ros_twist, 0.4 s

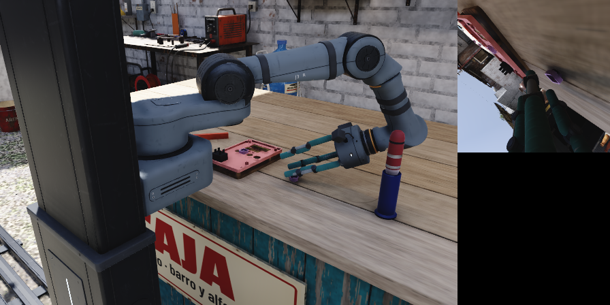R 445 -63 805, -38 83 -40, 17 -36 -92, 42. Base. Camera -362 -597 1242, 67 63 -38, 68 -73 -2

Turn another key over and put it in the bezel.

twist: {linear: {x: 0.004, y: -0.005, z: 0.033}, angular: {x: -0.67, y: -0.31, z: 0.00}}
gripper: {position: 0.042}
cmd_vel: {linear: {x: 0.000, y: 0.000}, angular: {z: 0.000}}
